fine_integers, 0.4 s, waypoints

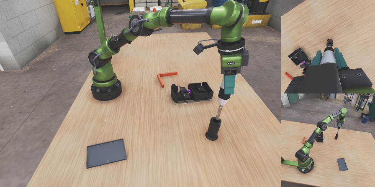R 505 -319 249, 19 -4 -98, -27 -96 -2, 39. Camera 260 -793 579, -7 80 -60, 100 5 -5
50501,-31872,24915,30854,-4315,3100,3914

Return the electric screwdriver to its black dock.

50402,-31859,21210,30857,-4313,3105,2989
